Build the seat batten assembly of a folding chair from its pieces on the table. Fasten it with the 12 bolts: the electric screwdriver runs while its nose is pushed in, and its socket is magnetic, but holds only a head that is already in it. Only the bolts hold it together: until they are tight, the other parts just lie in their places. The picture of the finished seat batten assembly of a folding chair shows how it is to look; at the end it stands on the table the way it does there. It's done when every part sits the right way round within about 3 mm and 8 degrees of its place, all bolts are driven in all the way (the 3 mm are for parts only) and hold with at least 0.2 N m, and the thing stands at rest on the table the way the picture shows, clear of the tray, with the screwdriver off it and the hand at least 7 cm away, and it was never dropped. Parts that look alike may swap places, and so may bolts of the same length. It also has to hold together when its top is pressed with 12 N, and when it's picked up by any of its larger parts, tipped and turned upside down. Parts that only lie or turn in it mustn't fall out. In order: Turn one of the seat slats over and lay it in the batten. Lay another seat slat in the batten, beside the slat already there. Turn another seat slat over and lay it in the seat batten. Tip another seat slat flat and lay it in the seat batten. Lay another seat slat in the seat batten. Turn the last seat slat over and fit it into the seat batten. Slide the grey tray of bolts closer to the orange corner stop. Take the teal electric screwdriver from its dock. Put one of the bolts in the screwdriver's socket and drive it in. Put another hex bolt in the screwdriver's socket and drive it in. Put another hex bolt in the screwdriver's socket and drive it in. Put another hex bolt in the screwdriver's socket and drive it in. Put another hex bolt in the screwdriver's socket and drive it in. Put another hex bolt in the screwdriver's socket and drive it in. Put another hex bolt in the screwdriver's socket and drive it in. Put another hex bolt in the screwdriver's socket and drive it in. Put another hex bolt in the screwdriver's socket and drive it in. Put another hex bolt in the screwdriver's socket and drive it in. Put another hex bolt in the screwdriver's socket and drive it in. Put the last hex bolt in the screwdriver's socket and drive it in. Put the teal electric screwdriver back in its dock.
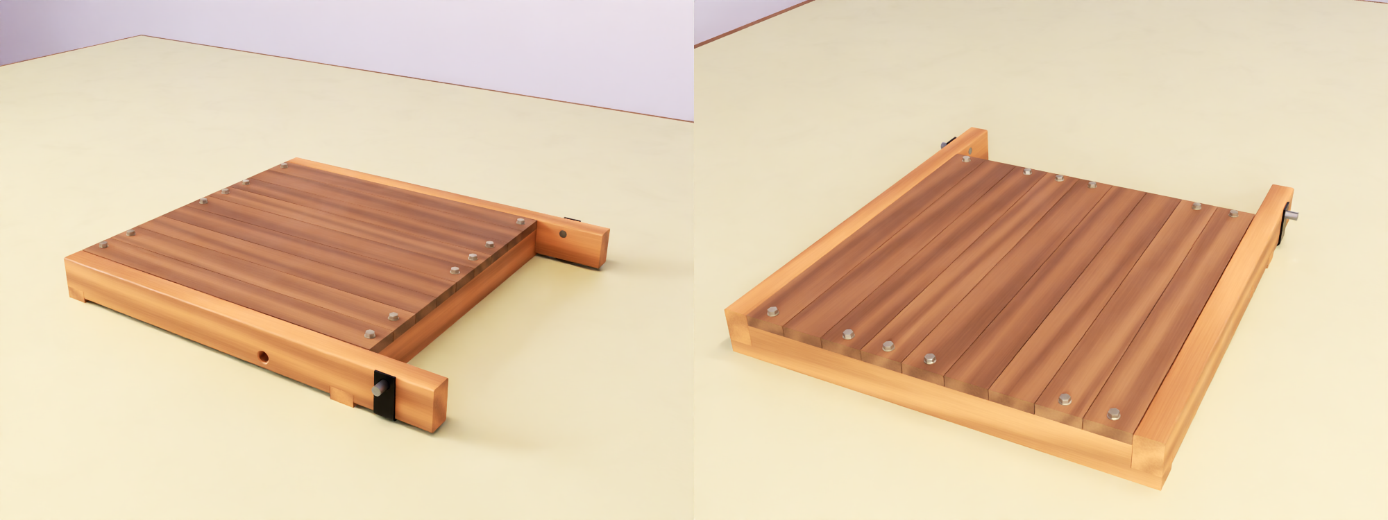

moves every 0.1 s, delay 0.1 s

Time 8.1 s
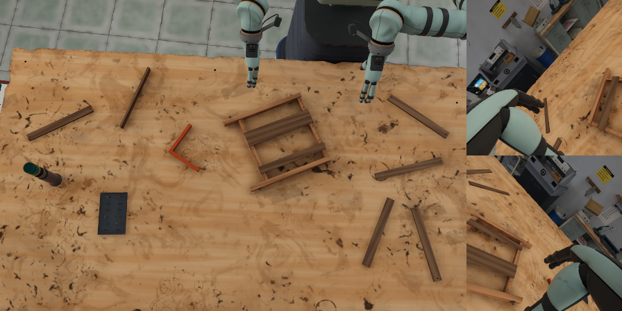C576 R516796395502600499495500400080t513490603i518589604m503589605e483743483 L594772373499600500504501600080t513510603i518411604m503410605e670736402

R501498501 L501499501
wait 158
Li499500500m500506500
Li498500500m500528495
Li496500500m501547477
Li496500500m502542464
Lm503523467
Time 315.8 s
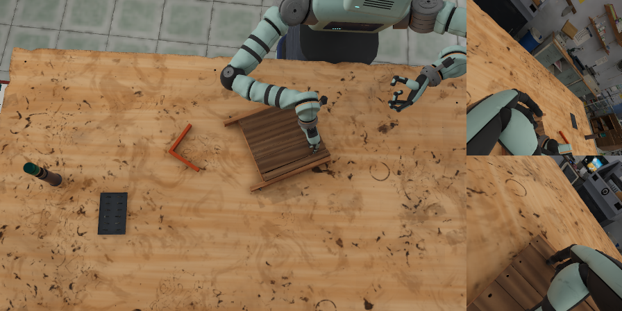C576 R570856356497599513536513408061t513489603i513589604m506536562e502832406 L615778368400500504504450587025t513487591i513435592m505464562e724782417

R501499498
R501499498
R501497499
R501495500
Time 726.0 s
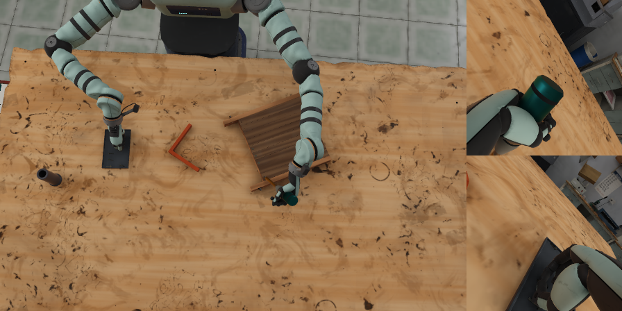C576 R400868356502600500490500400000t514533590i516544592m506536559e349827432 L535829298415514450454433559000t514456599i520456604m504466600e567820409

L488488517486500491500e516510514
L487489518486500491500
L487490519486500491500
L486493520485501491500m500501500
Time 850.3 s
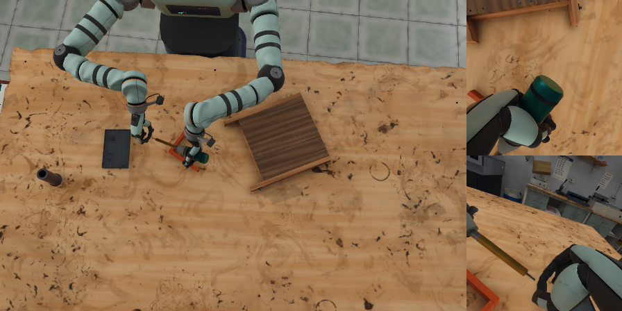C576 R430839352535591479452498412000t515533590i516542591m506536558e363816416 L464830327453539421474408470000t512458600i519460602m504469596e533811396

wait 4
Lm500501500
hold
hold
Lt504491496
hold
hold
R500499502
R496500504 L505496500
R490501506 L509495498500502500500
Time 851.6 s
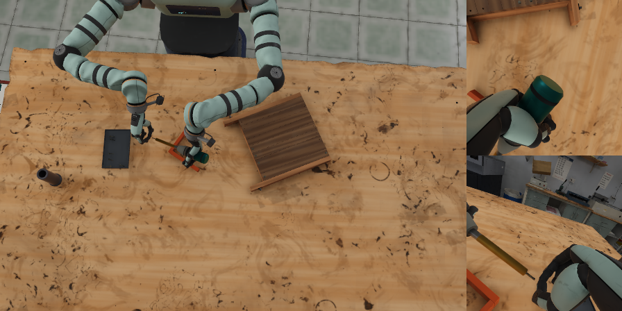C576 R430840353536591479452498412000t515533590i516542591m506536558e362816417 L465830326453539421474408470000t512457600i519460602m504469596e533811396

R484503508500498501500 L512494499499505499500
R480505508501496502500 L514494502497507498500
R477508505501493504500t500499500i500502500m500500501 L512495506496511498500
R475509500500489505500t500496500i499506500m500500502 L511496508495515497500
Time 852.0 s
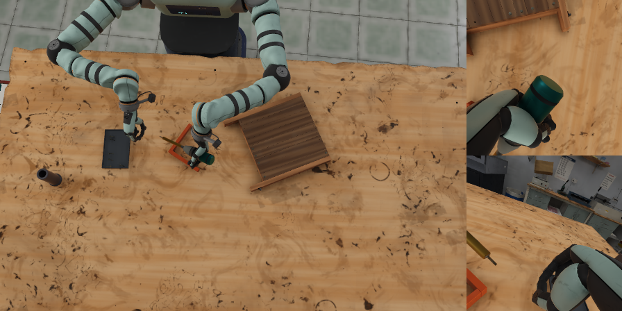C576 R419843355533593483460497408000t515533590i516543591m506536558e355817424 L470828327443536427468408479000t512457600i519460602m504469596e540811397

R475510496500486506500t500494501i499509501m500500504 L509495510494516497500
R476510493501485508500 L507496512494517496500
R478509492501484508500t500497500 L506496512494518496500
R478509493500483508500 L506496512494518496500
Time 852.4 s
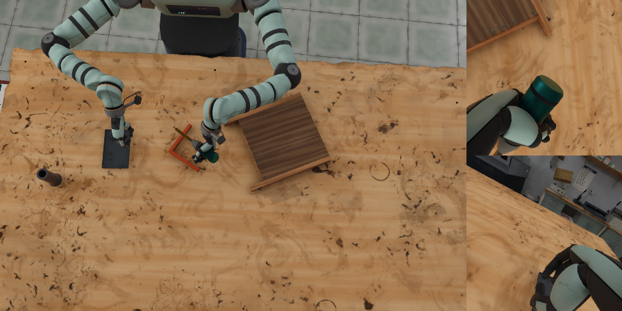C576 R410848352527596490480495402003t515528591i515551592m506536562e349819430 L472828332429534438460408496000t512457600i519460602m504469596e549813400

R478508492500483508500 L506496512494517496500
R478508491501484508500 L506496512494517497500
R477510492500484508500 L507496511494518497500
R477510492500484508500 L507496511494518496500
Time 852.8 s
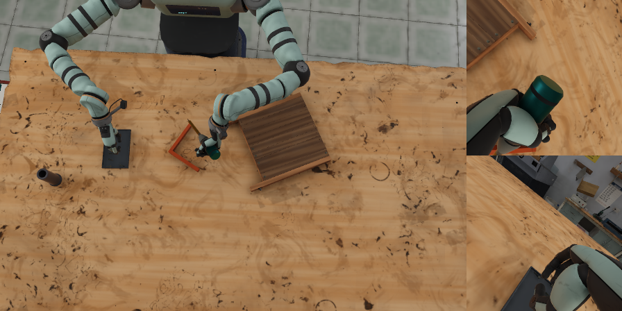C576 R399853348517598496506495400004t515527590i515551592m506536562e347820433 L474827337416533456457411517000t512457600i519460602m504469596e556814403

R477510493500484508500 L506496511494518496500
R478509494500484508500 L506495511493518496500
R483508494500486507500 L506496511494517496500
R488506495500489506500 L505496511494517496500
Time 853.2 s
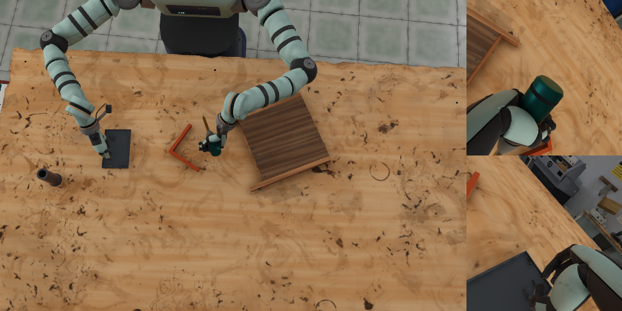C576 R389858344507600499530497405004t515527590i515551592m506536562e347822433 L476826342409535476459417537000t512457600i519460602m504469596e561814405

R492503497500493504500 L506495511494518497500
R495501499500496503500 L506495512494518497500
R498500501 L506496511493517496500
L505496511493518496500
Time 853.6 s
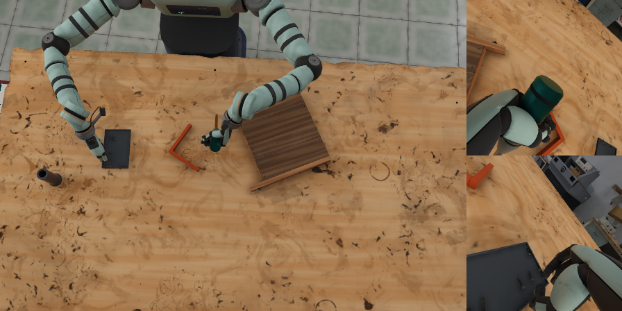C576 R386859343502600500537499407004t515527590i515551592m506536562e348823432 L479825347408538497467424556000t512457600i519460602m504469596e565813408

L505495511494518496500
R500498501 L505495510494517496500
L504496511494517496500
L504497511494517496500
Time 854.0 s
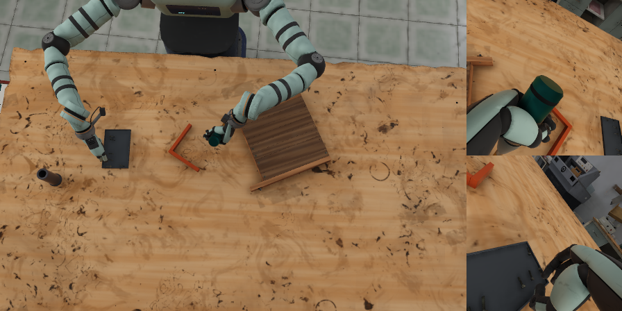C576 R386859343502600500537499407004t515527590i515551592m506536562e348823432 L481824352412544518480431570000t512457600i519460602m504469596e567812409

L504499510494516496500
L503501509494514497500
L502506508496511498500
L502509505498507498500
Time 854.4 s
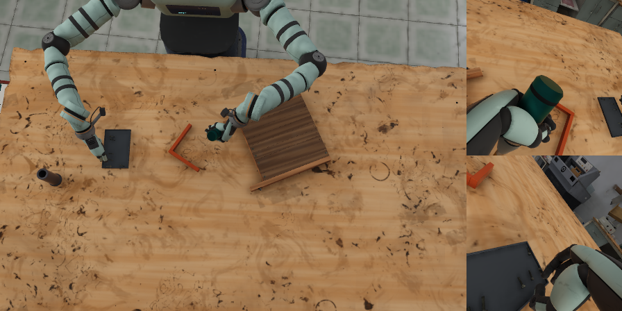C576 R386859343502600500537499407004t515527590i515551592m506536562e348823432 L482826356419550532493438578000t512457600i519460602m504469596e568812410

L501509503
L501508502499501499500
L501504502
L501500502
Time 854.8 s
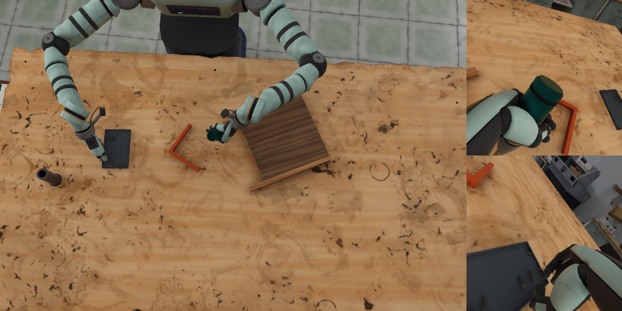C576 R386859343502600500537499407004t515527590i515551592m506536562e348823432 L482831356421551534495439579000t512457600i519460602m504469596e569814410

hold
hold
hold
hold
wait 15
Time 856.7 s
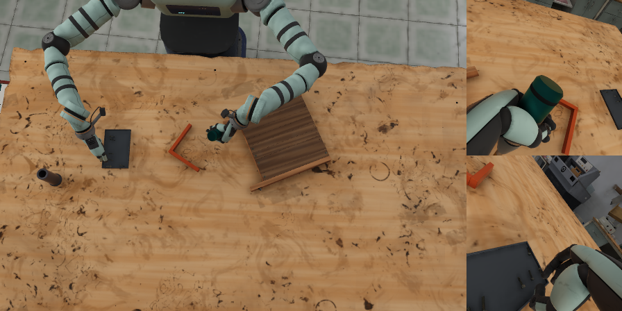C576 R386859343502600500537499407004t515527590i515551592m506536562e348823432 L482831357421551534495439579000t512457600i519460602m504469596e569814410

hold
hold
hold
hold
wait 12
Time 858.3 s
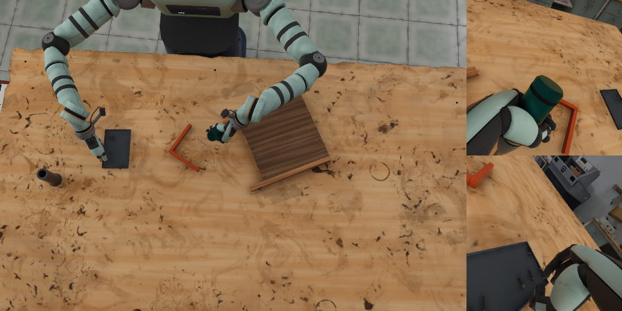C576 R386859343502600500537499407004t515527590i515551592m506536562e348823432 L482831357421551534495439579000t512457600i519460602m504469596e569814410

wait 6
R501499502 L501499502
R504504503500501500500 L501501502
R507509504500502500500 L501502503
R509512505500502500500 L502503504
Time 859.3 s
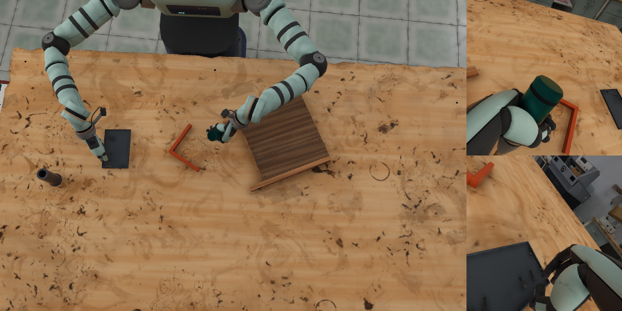C576 R387861344502600500536499407004t515527590i515551592m506536562e348824432 L483832357421551534495439579000t512457600i519460602m504469596e569815410

R508513504500502500500 L502503504
R505511503 L503502504
R502508502 L503501503
R500504501 L502500503
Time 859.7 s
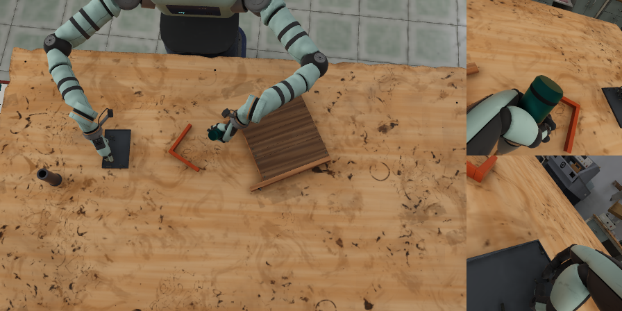C576 R390867345502600500534500406004t515527590i515551592m506536562e348827432 L483834358421551534495439579000t512457600i519460602m504469596e571816411

R500501501t500503500i500497500 L502500503
R500500501t500505500i500495500 L502500502
Rt500505500 L501500502
R500499501i500495500 L501500502
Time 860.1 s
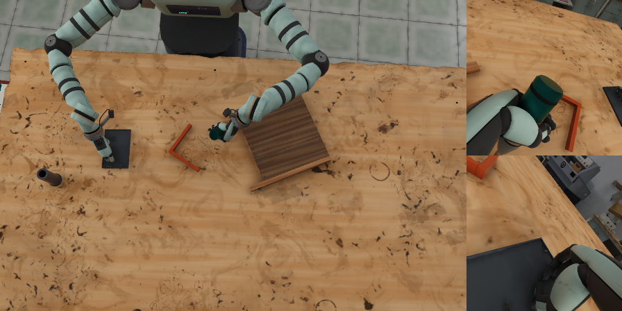C576 R390868345502600500534499406000t515531590i515548591m506536562e349827432 L484834359421551534495439579000t512457600i519460602m504469596e571816412

Rt500503500i500496500
Rt500503500i500496500
Rt500499500i500500501
Rt500500499i500499499m500500499
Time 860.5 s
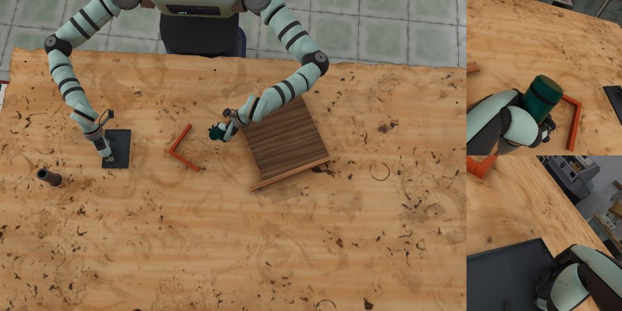C576 R390868345502600500534499406000t514533591i516544592m506536562e349827432 L484834359421551534495439579000t512457600i519460602m504469596e571816412

R500498501m500500498
Rt500502499i500498499
Rm500500498
Rm500500498
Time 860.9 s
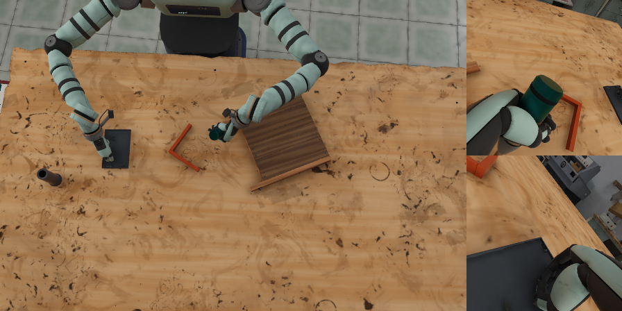C576 R389868345502600500534500406000t514533590i516544591m506536560e349827432 L484835359421551534495439579000t512457600i519460602m504469596e571816412

R501497502
hold
hold
hold
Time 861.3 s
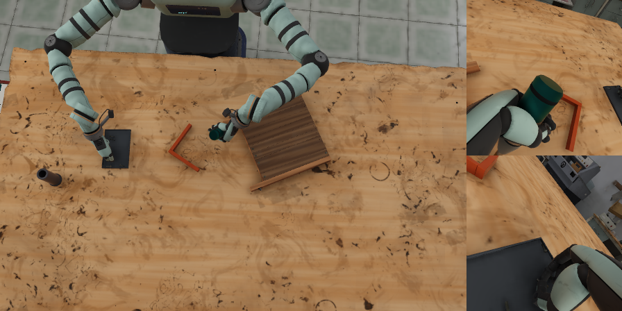C576 R389868345502600500534500406000t514533590i516544591m506536559e348827432 L484834359421551534495439579000t512457600i519460602m504469596e571816412

hold
hold
hold
hold
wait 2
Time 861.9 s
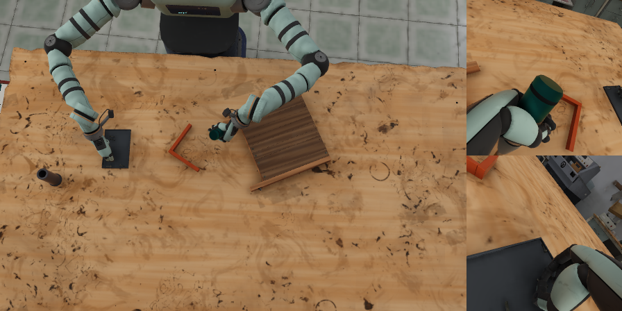C576 R389868345502600500534500406000t514533590i516544591m506536559e348827432 L484834359421551534495439579000t512457600i519460602m504469596e571816412

Rt501501500
hold
hold
hold
hold
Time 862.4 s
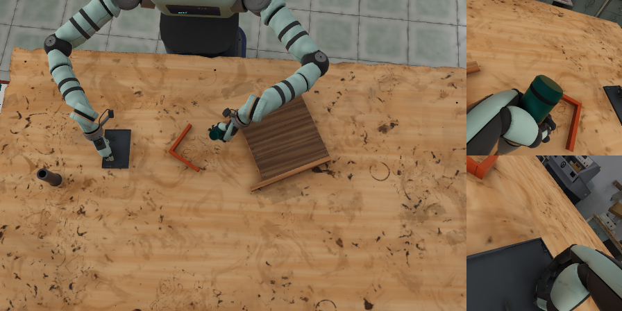C576 R389868345502600500534499406000t515533590i516544591m506536559e348827432 L484834359421551534495439579000t512457600i519460602m504469596e571816412

hold
hold
hold
hold
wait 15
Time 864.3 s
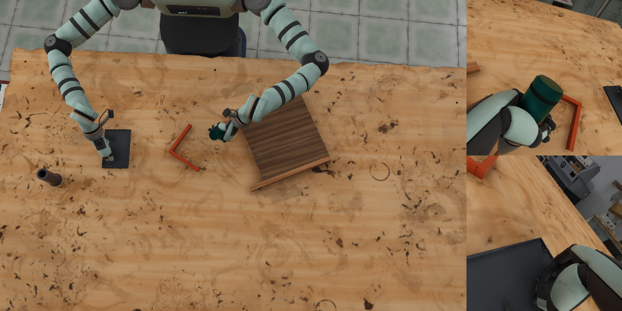C576 R389868345502600500534499406000t515533590i516544591m506536559e348827432 L484834359421551534495439579000t512457600i519460602m504469596e571816412

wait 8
Rt499501499 L502498502499500501500
L504495506496500503500
R501498501 L507492509493500507500e512512511
Rt500501500 L511489512491499510500
L514487513489499512500
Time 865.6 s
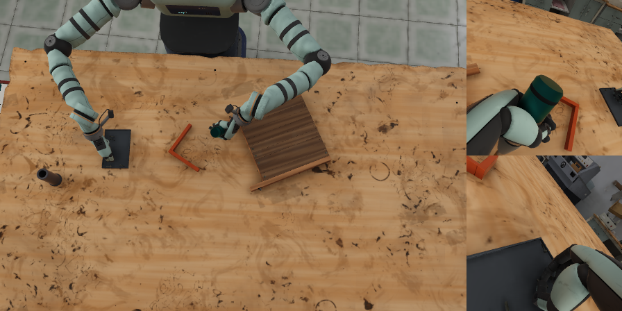C576 R389868345502600500534499406000t514533590i516544591m506536559e349827432 L486832361418548531499445584000t512457600i519460602m504469596e576819417

L515487515488500512500
L515488516488500513500
L514490516488500513500
L514492516488500513500
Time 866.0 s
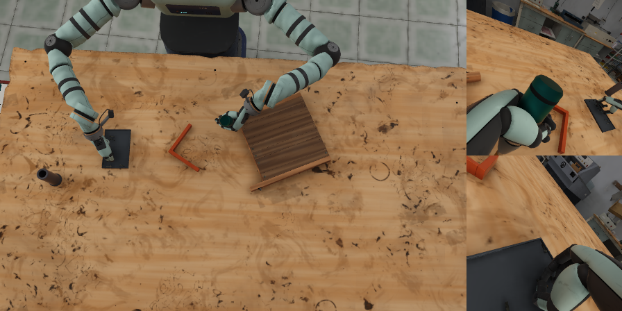C576 R390868345502600500534499406000t514533590i516544591m506536559e349827432 L491826367410538522507462592000t512457600i519460602m504469596e586824428

L514494517488500513500
L515495518488500513500
L513497515490501511500
L510497511492500508500
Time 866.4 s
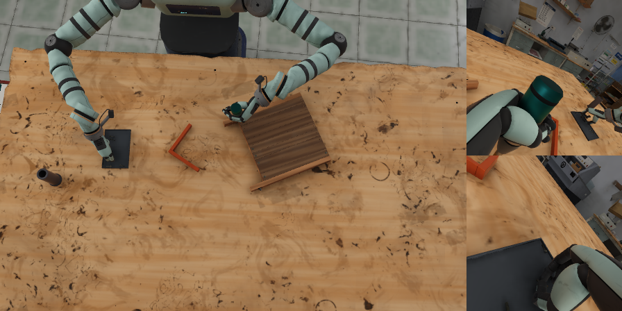C576 R390868345502600500534500406000t514533590i516544591m506536559e349827432 L498824373404525517512481597000t512457600i519460602m504469596e592831440

L505498507495500505500
L502499504498501503500
L501499502
L501499501500500500500
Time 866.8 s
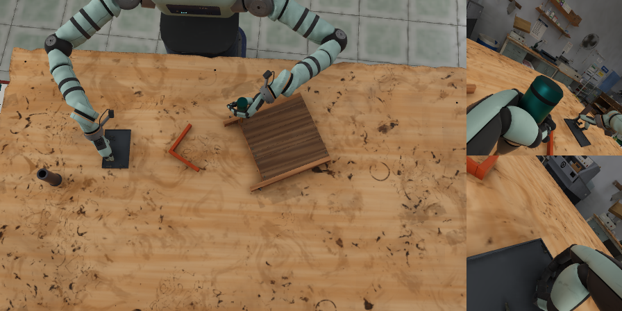C576 R390868345502600500534499406000t514533590i516544591m506536559e349827432 L500823376403519516514488598000t512457600i519460602m504469596e593835444

L500499501
hold
hold
hold
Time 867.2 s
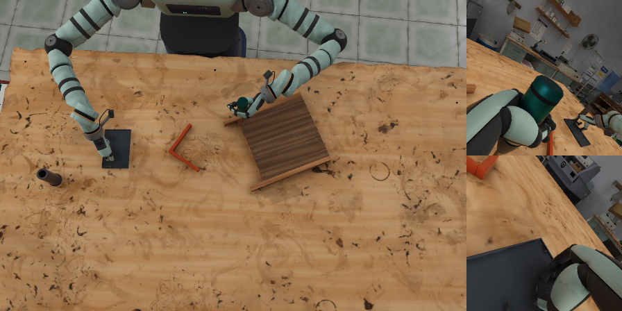C576 R390868345502600500534500406000t514533590i516544591m506536559e349827432 L500823376403519516513488598000t512457600i519460602m504469596e593834444

hold
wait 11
Rt501501500
hold
hold
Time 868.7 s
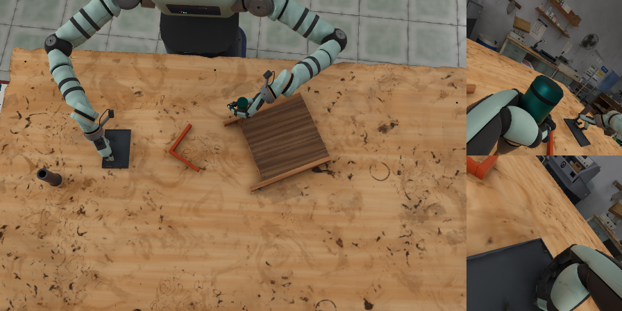C576 R390868345502600500534500406000t515533591i516544591m506536559e349827432 L500823376403519516514488598000t512457600i519460602m504469596e593834444

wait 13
Rt500501499
hold
hold
hold
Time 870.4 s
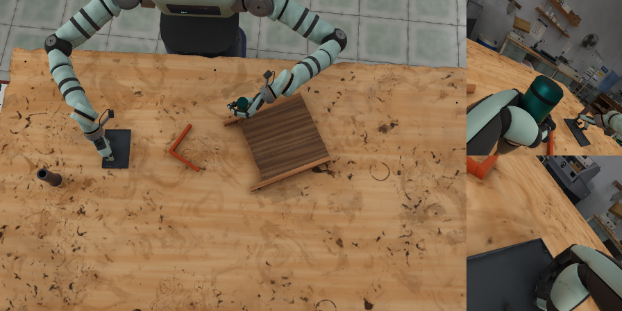C576 R390868345502600500534500406000t515532590i516544591m506536559e349827432 L500823376403519516514488598000t512457600i519460602m504469596e593834444

hold
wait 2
R500498501
R500495501 L500501501
R500493501 L500503501
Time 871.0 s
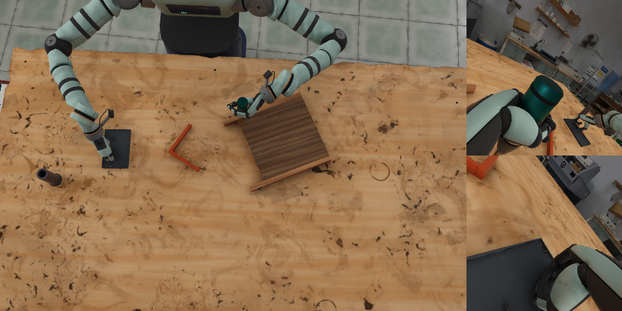C576 R390868345502600500534500406000t515532590i516544591m506536559e349827432 L500823376403519516514488598000t512457600i519460602m504469596e593834444

R501492501500497500500 L500504502
R501493502500493500500 L500504502
R502496503500488500500 L500503501
R502498504500484500500
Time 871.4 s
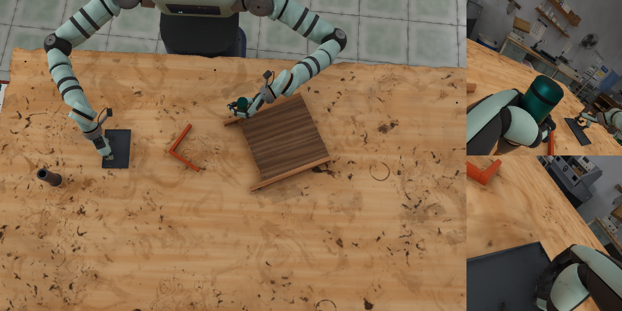C576 R390865345502600500541499409000t515532590i516544591m506536559e349826432 L500825376403520516513489598000t512457600i519460602m504469596e593835444

R502499505500483500500
R503499505500482500500
R503498505500482500500 L501502501
R503498505500483500500
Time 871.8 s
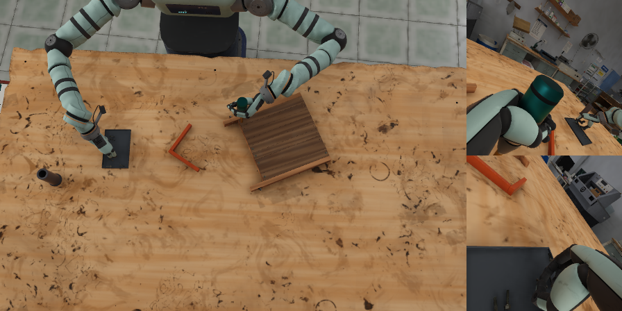C576 R391865347502600501564499423000t515533590i516544591m506536559e349828431 L500825376403520515513489598000t512457600i519460602m504469596e593835444

R503499505500483500500
R503498504500482500500 L500503500
R502498504500482500500
R502499505500482500500
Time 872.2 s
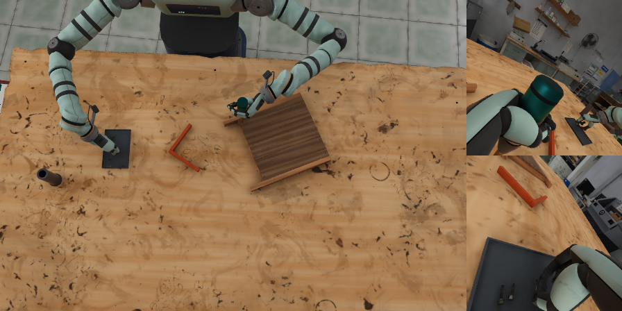C576 R392865348502600501582499443000t515533590i516544591m506536559e352829429 L500825376403520515513489598000t512457600i519460602m504469596e593835444

R503499504500483500500 L500503501
R502498504501483500500
R503498504501482500500t499501500
R503498504500483500500
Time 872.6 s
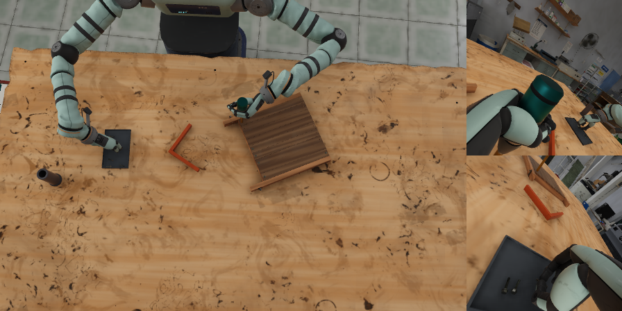C576 R393865350502600502595498468000t515533590i516544591m506536559e356830425 L500825376403521515513489598000t512457600i519460602m504469596e593835444

R503499505500483501500 L500504501
R502499505500483501500 L500504501
R502499504500483500500
R503499503500485500500 L501504500
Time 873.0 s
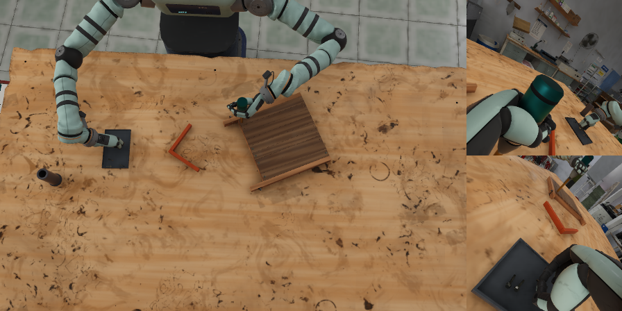C576 R394865352501600501600499494000t514533591i516544591m506536559e360830421 L500825376403521515513489598000t512457600i519460602m504469596e593835444

R503503503500490500500
R502505502500495501500
R501504501500498501500
R501503501 L500504501
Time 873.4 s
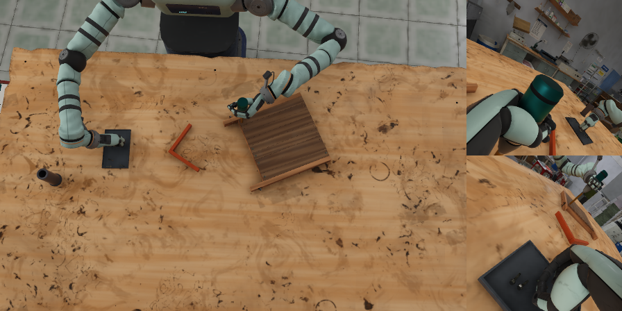C576 R395867353501600501600499508000t514533591i516544591m506536559e362830420 L500826376403521515513489598000t512457600i519460602m504469596e593835444

Ri500499500
Rt500499500i500501500 L500504500
R500499500t500498500i500502500 L500504500
Rt500497500i500503500
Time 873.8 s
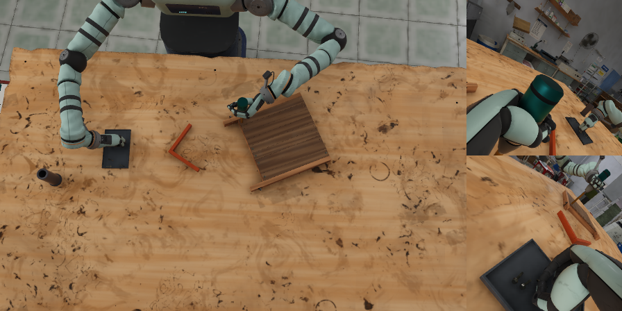C576 R395868353501600501600499508000t514532591i516544591m506536559e362831420 L500826376403521515513489598000t512457600i519460602m504469596e593835444

Rt500495500i499506500m500500501
Ri499507500m500500502
Rm500500503
hold
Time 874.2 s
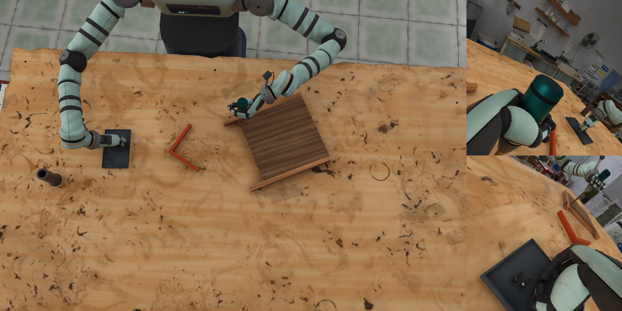C576 R395868353501600501600499508003t514528591i515551591m506536560e362831420 L500826376403521515513489598000t512457600i519460602m504469596e593835444

hold
hold
R500496501t501500500m499500501
R500492501
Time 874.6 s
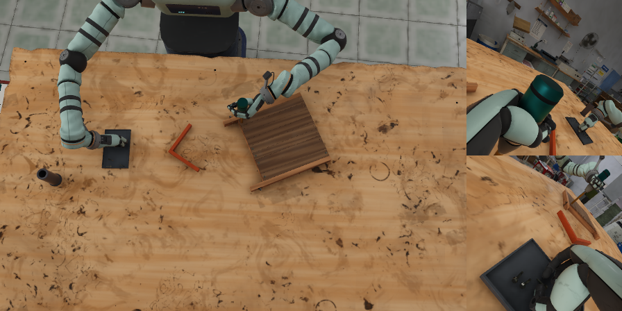C576 R395868353501600501600499508005t514527591i515552591m506536562e362830420 L500826376403521515513489598000t512457600i519460602m504469596e593835444

R500489501500502500500
R500488501500505500500 L500503501
R500488501500509500500
R500489501500513500500 L500503501
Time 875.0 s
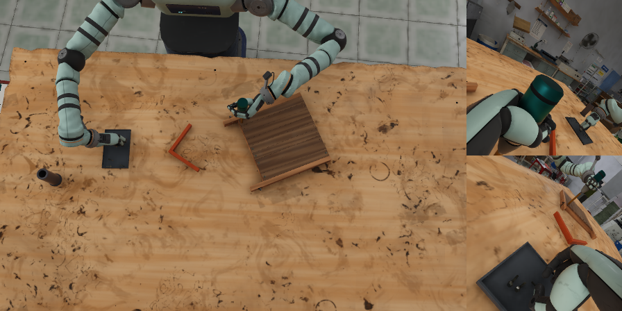C576 R395863353501600501600499502005t515527591i515552591m505536562e359828421 L500826376403520515513489598000t512458600i519460602m504469596e593835444

R500492500500516500500
R500494500500518499500
R500494501500518499500 L500504501
R500495501500518500500
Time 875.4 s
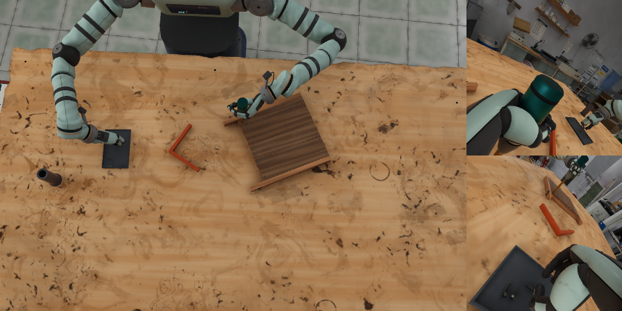C576 R395860353501600501597499477005t515527591i515552591m505536562e354828426 L500826376403520515513489598000t512458600i519460602m504469596e593836445

R500495501500518500500 L500504500
R500495501500519500500
R500494501500519500500
R500494501500518499500e491492509 L500505501
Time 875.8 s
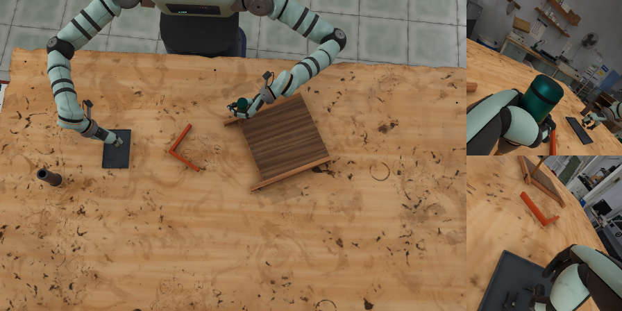C576 R394858353501600501587499450005t515527591i515552591m505536562e349826431 L500826376403521515513489598000t512458600i519460602m504469596e593835444

R500495501500518499500
R500495501500518500500 Lt504483490i498508496m500498502
R500495501500518500500
R501495501500518500500
